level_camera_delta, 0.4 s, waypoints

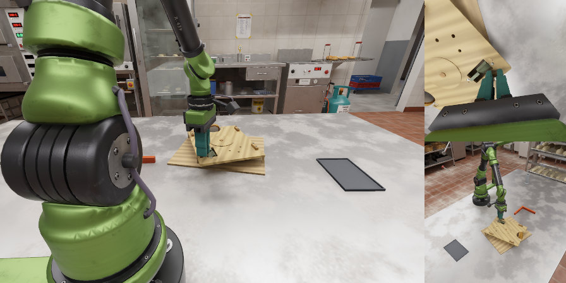R -29 256 488, 1 100 0, -32 0 -95, 11. Camera 314, -1 43 90, 100 1 0

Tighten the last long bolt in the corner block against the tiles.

R500499503500428500500
